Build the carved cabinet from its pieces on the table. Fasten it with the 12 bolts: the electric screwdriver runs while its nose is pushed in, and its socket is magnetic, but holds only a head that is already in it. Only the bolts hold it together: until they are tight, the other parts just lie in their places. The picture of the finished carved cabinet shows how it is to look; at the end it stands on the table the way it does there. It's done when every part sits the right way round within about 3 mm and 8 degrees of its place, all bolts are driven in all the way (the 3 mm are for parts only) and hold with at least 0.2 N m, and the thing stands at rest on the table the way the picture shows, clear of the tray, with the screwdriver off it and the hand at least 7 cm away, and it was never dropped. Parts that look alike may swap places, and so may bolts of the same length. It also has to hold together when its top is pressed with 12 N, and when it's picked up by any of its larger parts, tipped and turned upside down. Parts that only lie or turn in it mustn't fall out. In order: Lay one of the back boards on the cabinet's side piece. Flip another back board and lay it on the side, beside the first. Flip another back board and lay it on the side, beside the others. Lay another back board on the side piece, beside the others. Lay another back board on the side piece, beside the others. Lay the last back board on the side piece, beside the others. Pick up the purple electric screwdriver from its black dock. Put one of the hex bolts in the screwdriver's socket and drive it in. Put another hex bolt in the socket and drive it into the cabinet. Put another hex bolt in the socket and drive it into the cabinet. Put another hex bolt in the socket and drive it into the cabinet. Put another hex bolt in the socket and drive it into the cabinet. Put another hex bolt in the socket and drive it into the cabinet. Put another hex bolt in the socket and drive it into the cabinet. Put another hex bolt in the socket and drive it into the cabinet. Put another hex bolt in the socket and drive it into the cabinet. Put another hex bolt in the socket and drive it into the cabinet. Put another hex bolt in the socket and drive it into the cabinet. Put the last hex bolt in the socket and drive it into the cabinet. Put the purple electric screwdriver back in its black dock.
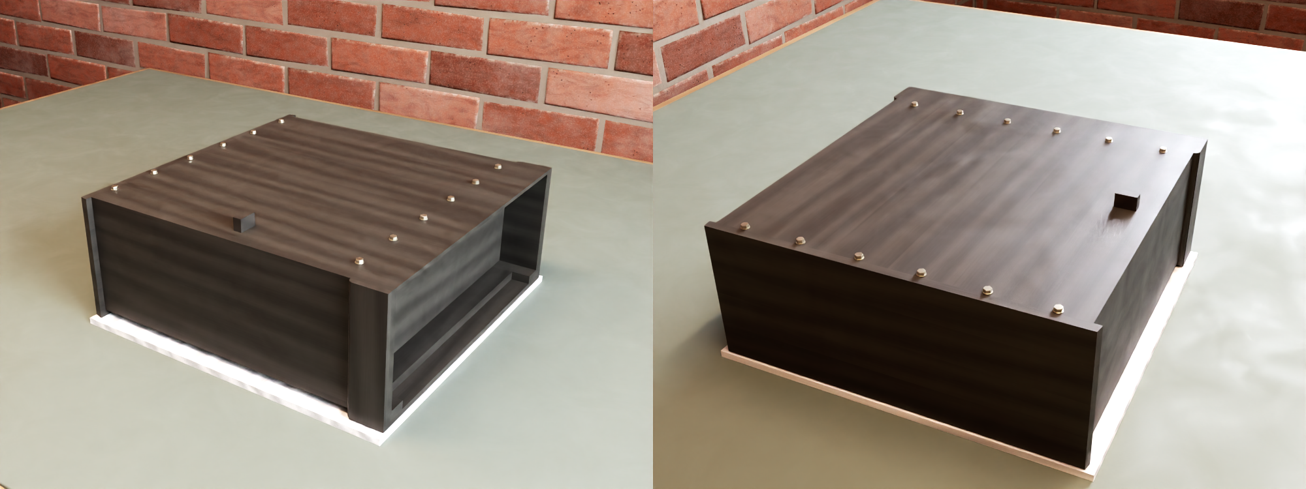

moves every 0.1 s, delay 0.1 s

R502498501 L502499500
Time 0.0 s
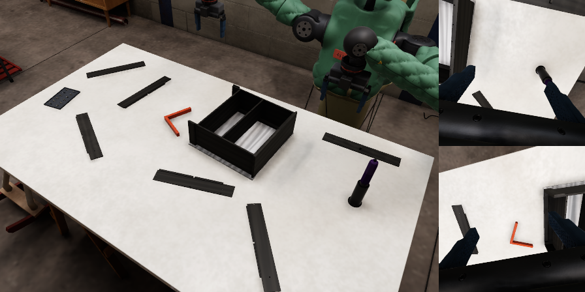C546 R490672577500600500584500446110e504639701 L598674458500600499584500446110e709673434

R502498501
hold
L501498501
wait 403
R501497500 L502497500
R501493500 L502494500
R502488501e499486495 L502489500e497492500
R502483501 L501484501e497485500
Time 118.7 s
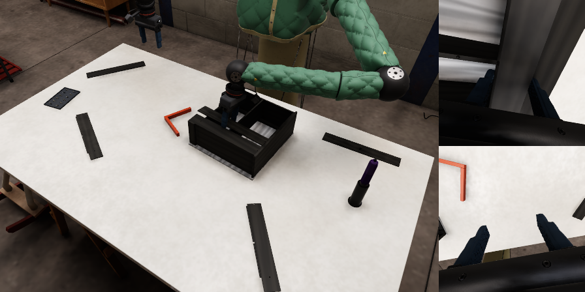C546 R427685576500600499416500554075e380638693 L508720487486598487440481423053e641662474

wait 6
L501500501
hold
hold
hold
hold
hold
L501499501500500500507
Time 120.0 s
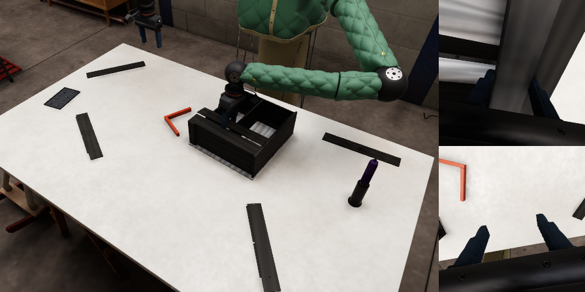C546 R427685576500600499416500554075e380638693 L508721487487598486440481422053e639663474

L501498501
L501497501
hold
L501497501500500500514
L501498501500500501504
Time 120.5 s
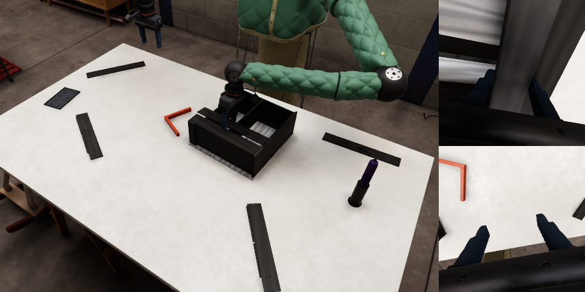C546 R427685576500600499416500554075e380638693 L508721487487598486440481422054e639663474

L502498500500500501497
hold
hold
hold
L501499500500500500497
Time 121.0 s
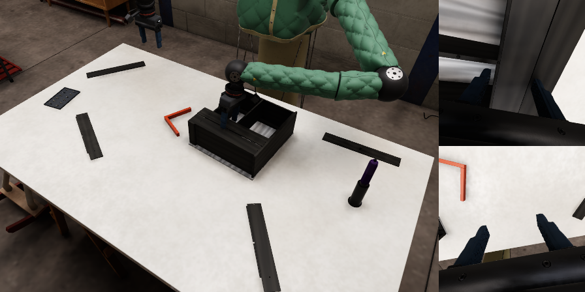C546 R427684576500600499416500554075e380638693 L508720487487598486440481422065e640663474

hold
hold
L501499501500500500497
hold
hold
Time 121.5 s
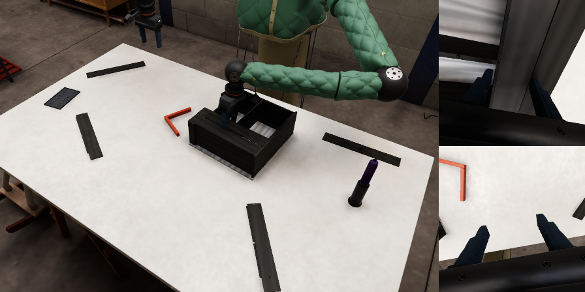C546 R427684576500600499416500554075e380638693 L508721487487598486440481422059e640663474

hold
L501498500
L501498499
L500499498
L500499498
L499499498
hold
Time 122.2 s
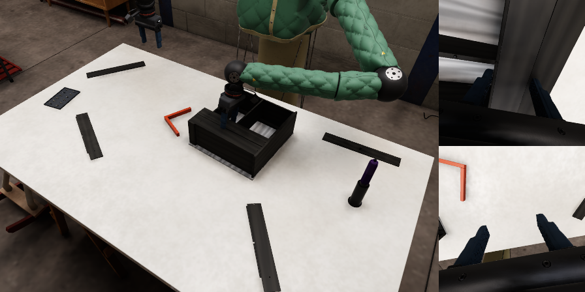C546 R427684576500600499416500554075e380638693 L508721486487598486440481422059e639663474

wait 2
L502499501
L503499503
L504499504
L504498504500500500505
L503496503
